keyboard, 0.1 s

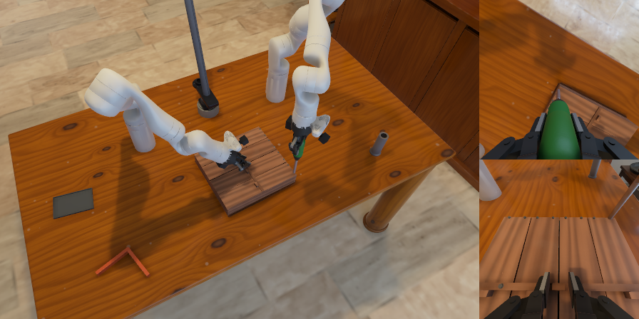R 22 1116 786, 55 77 32, 50 0 -87, 28. L 214 977 751, 3 100 0, -54 2 -84, 36. Camera 1966, 0 82 58, 100 -1 0

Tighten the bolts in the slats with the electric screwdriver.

L> d1 r1 x36
